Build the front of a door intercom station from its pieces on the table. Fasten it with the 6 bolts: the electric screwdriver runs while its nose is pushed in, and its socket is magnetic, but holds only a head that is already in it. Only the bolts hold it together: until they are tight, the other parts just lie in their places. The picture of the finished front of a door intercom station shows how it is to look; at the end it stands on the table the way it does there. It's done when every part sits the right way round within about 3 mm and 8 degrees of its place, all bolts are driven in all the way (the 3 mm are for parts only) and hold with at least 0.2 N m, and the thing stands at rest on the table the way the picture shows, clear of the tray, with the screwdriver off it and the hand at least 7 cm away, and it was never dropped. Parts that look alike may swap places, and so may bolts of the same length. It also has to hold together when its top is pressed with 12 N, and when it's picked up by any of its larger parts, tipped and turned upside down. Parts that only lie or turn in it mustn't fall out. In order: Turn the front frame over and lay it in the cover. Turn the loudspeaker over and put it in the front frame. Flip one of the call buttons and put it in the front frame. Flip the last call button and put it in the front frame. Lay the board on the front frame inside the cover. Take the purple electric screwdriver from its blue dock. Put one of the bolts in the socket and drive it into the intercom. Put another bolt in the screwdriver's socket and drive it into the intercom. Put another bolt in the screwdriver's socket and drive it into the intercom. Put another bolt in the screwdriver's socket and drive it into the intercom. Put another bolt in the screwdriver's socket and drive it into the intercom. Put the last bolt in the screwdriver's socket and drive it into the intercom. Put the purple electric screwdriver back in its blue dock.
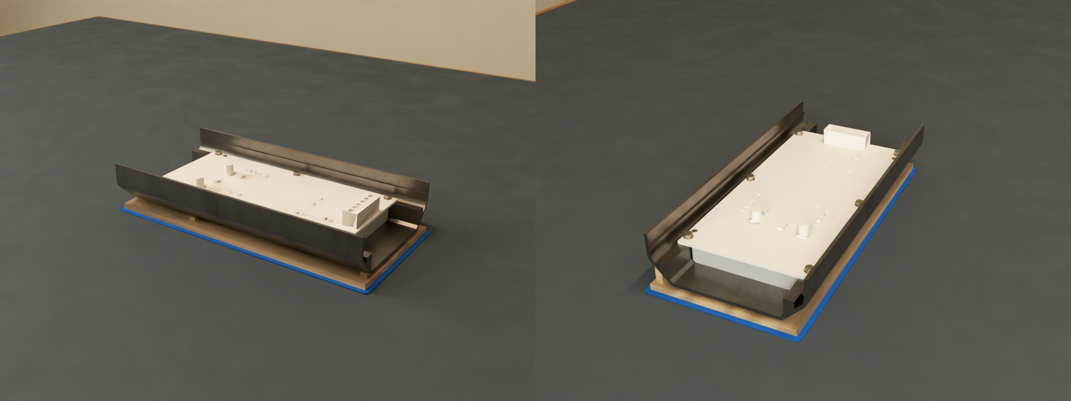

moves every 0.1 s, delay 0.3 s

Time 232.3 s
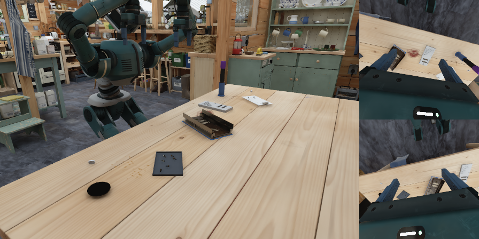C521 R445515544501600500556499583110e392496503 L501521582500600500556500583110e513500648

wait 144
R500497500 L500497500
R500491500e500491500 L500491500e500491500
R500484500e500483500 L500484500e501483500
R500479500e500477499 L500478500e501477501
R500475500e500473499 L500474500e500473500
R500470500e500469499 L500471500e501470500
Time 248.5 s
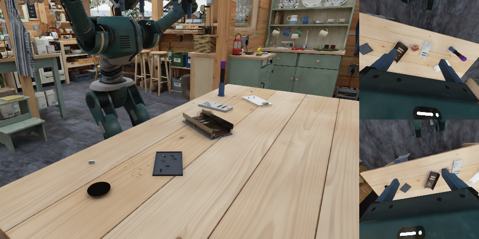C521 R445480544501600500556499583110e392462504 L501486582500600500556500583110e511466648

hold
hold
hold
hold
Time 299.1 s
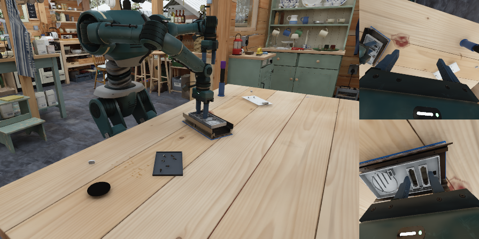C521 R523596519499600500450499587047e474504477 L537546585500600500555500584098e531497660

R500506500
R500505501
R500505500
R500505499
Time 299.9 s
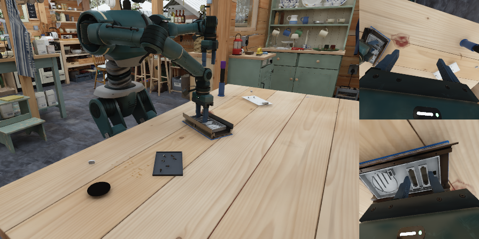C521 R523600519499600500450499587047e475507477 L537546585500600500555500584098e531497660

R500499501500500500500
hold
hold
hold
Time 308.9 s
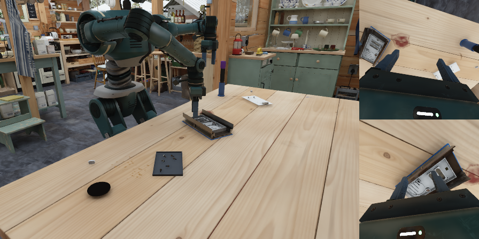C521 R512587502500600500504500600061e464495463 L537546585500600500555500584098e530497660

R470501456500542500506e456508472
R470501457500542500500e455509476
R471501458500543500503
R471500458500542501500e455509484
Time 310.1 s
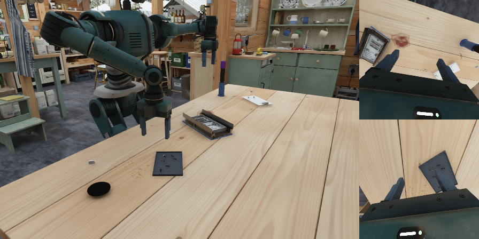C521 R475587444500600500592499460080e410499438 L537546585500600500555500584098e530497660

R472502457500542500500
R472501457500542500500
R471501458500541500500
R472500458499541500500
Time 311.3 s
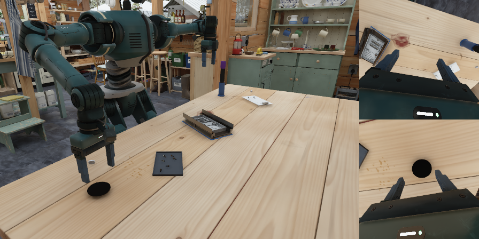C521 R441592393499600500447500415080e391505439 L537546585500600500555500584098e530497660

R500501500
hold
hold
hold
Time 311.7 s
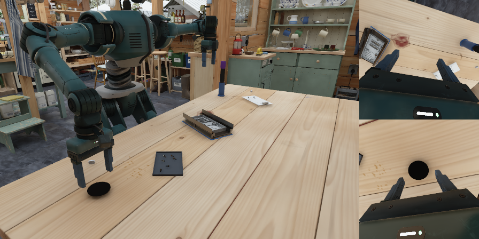C521 R440594392500600500444499417080e392506439 L537546585500600500555500584098e530497660

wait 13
R500501500500500500496
R500504501
R501508501500500500496
R501513501
R501515501
R500514501
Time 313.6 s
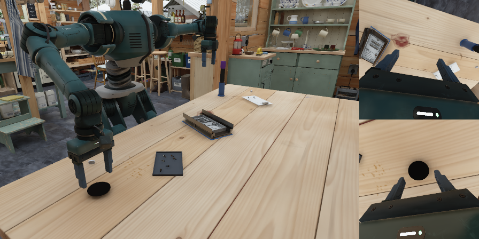C521 R440595392500600500444499417075e392506439 L537546585500600500555500584098e531497660

R500511501
R500509500
R500507500
R500504500
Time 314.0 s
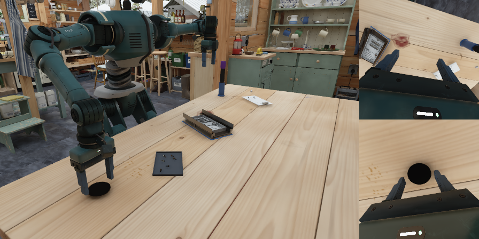C521 R440601392499600500445499417075e395508439 L537546585500600500555500584098e531497660

R500502499
hold
hold
R500500500500500500460
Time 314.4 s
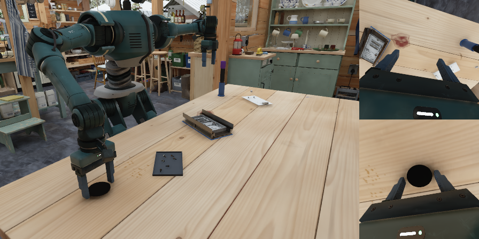C521 R440603392499600500445499417075e396510439 L537546585500600500555500584098e531497660

R500500500500500500460
R500500500500500500460
R500500500500500500460
R500500500500500500490
R500500500500500500490
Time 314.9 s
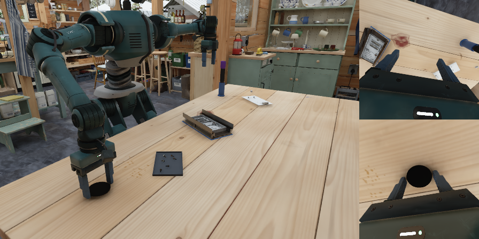C521 R440604392500600500445499417065e396510439 L537546585500600500555500584098e531497660

R500500500500500500490
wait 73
R500499500 L499500499
R500496501 L497501495498501501500
R500492500 L494501489495502502503
R500486500 L490502480492503503503
R501480500 L486503470488505504470
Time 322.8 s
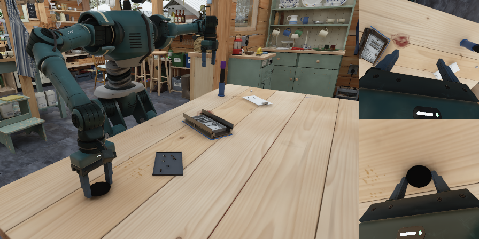C521 R440604392499600500445499417063e396510439 L537546584500600500555500584098e531497659

R502476504503501500500e494489501 L483503461484506505500
R504474511506502500500 L480503455482507506460
R508476520510503499500 L478505453481508506460
R512481530514505499500 L477506453480508507467
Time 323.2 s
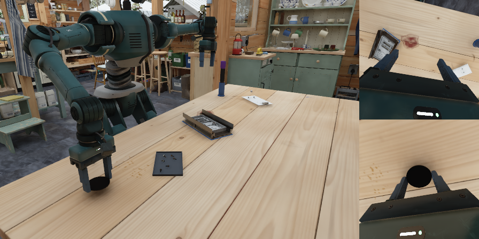C521 R440598392500600499445499417063e394508439 L533547576495599488559512580101e532497657

R516483539519506499500 L476504453480508507500
R520483545523507499500 L475503453480508506500
R523486548525508499500 L475503452480508506500
R524487547525508498500 L475502453480508507500e511513476
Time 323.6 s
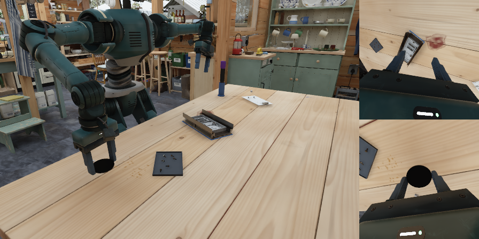C521 R444588400501599514440512421063e392504439 L523549555484591463564538566065e536499651

R523487549525509498500 L476501453480507507500
R523486549525509498500e507503499 L476500454480507507500
R523485549526508498500 L477500456480508507500
R524484549526508498500 L478501458481507506500
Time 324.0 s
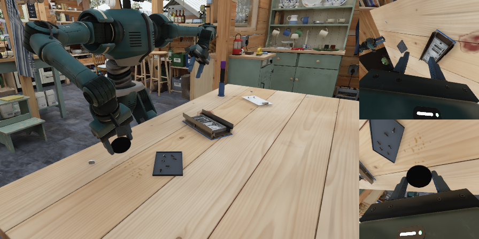C521 R453582420506588547433538437063e395505439 L512550535469575441566561543050e542504641

R522485547525509498500 L480502463483506505500
R522484546525509498500 L483501470486505504500
R522484545525508498500 L489501479491503503500e499519483
R522484545525508498500e504510500 L494501487494502502500
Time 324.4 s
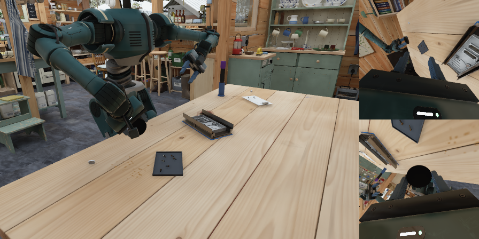C521 R463576442516564575427559465063e397507439 L502551515456552427563576516050e545514628

R523483544525509498500
R524482543525509498500 L499500499
R524482543525509499500
R524482542525509499500
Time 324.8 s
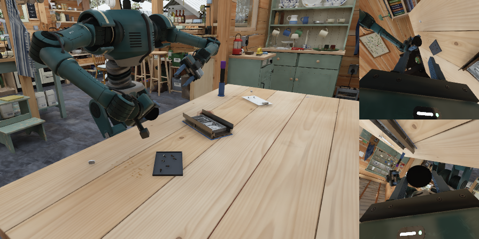C521 R472569462528532591427568498063e398512439 L497551505449538423560580501050e544524620

R524483541525508498500e511517502
R524484539524508498500
R520486534521507499500
R515489527517506499500
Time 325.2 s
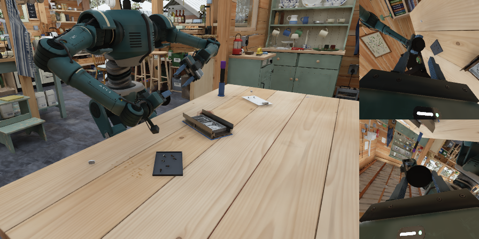C521 R482561480540497592430563533063e400518440 L497551505449538423559580500050e544524620

R510493519512505499500
R506496512507503500500 L500500500
hold
hold
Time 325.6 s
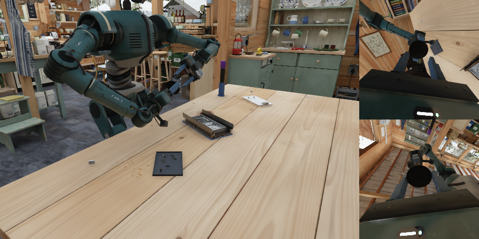C521 R491555496549468581436550558063e405527441 L497551505449538423559580500050e544525620

R500500500
hold
hold
hold
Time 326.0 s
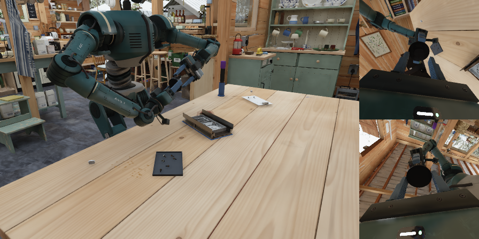C521 R492554499551463578438546563063e406529442 L497551505449538423559580500050e544525620

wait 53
L500500500500500500492
hold
L498501499500500500487
L496502496
L495503493
L495504492
L495504492
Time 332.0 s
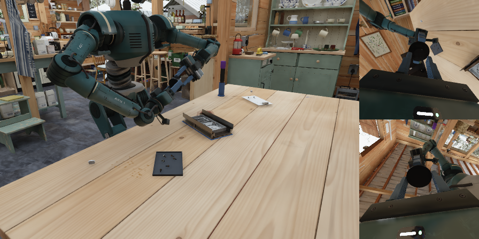C521 R492554499551463578438547563063e406529442 L496551505449538423559580500036e544525620

L495503493
L496502495
L497501497500500501500
L498501498e500498497
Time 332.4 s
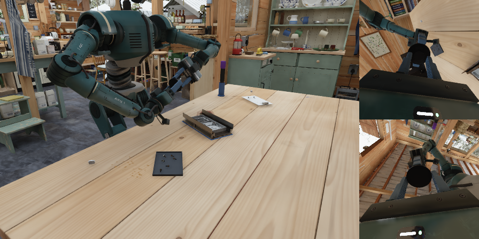C521 R492554499551463578438547563063e406529442 L494553501449538423559581500036e545525616

hold
hold
hold
L500500500500500500463
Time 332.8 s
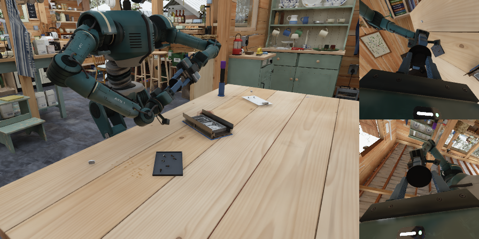C521 R492554499551463578438547563063e406529442 L493553500448537423559581500036e545525614

hold
hold
hold
hold
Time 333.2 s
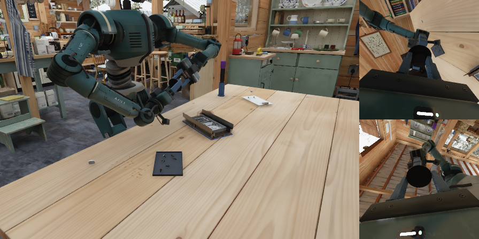C521 R492554499551463578438547563063e406529442 L493553500448537423559581500031e545525613

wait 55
R500500500500500500514
hold
hold
hold
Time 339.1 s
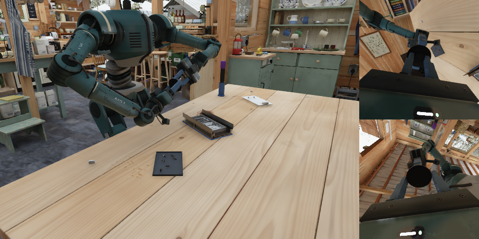C521 R492554499551463578438547563063e406529442 L493553500449537423559581500027e545525613

hold
R499501499 L501499501
R497502496 L503498503
R493504492499500499500 L506498506501500499500
R489506487497499498500 L510500507502500497500
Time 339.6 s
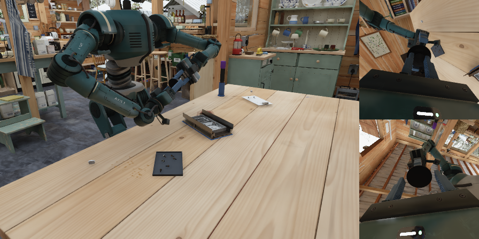C521 R492554499551463578438547563077e406529442 L493553500448537423559581500027e545525613

R483510482492498497500 L515506506506501494500
R477512477487497494493 L521514504511503491500
R472514475480495490500 L526522500516503487500
R469516475474492488482 L529528496521502484500
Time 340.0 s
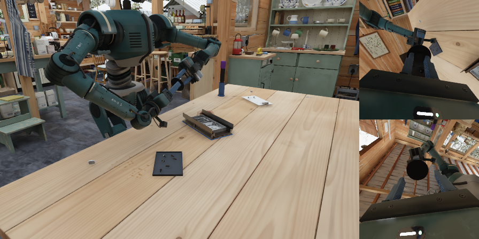C521 R488556494549465580438550560077e405528442 L496553502450541424561579502027e545523616

R467518474470491487500 L532532494523501482500
R465519471467490486479 L534533493525500481500
R465518470467489486500e484479498 L535532493525498482500e495477452
R466518470467488486500 L536531493525497483500
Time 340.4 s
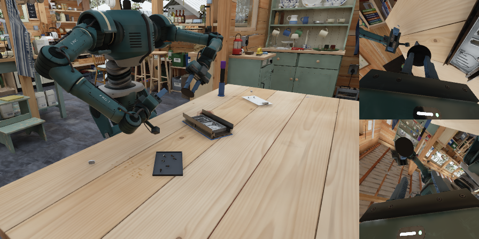C521 R476563483538487592443575534057e399523441 L508564502458569441576562518027e547516609

R466518470466487487500 L534530493525496484500
R466518470466486489500 L531529494523495485500
R466518469467486490500 L525526496519495488500
R466518467467485491500 L518525498514495491500
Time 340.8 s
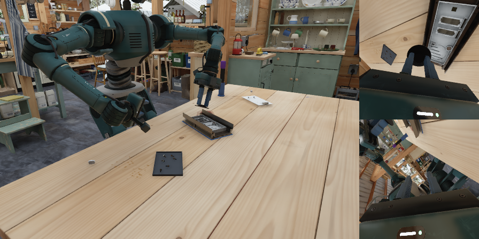C521 R461571470523528593460590483040e391514440 L523579499481594472587529539027e545507589

R466517467467484493500 L510522499509497494500
R466517465466483494500 L505520500504499497500
R465517464466483496500 L501514500
R466516463467483498500 L500508500500500500500
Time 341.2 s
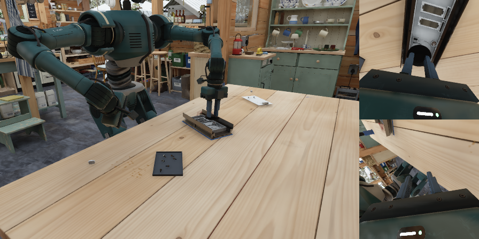C521 R446578455512568572483573434040e379508443 L533590497498600497587503549027e537508571

R468515464469484499500 L500504500
R470516467471485500500 L500502500
R475516473477488501500
R482515480483492501500
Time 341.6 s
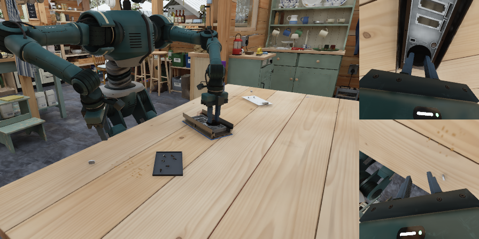C521 R432584440503595532508532405040e367505449 L534595497499600500587501550027e534512568

R489513488490495501500
R495510495496498501500
R498507498
R500503500499500500500
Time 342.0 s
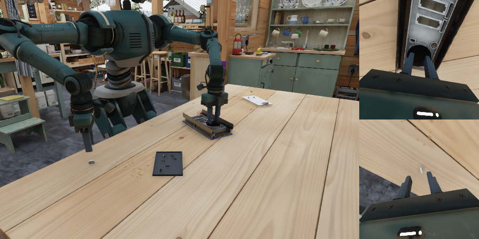C521 R422591430500600502523501403040e360503454 L534596497499600500587501550027e534513568

hold
hold
hold
hold
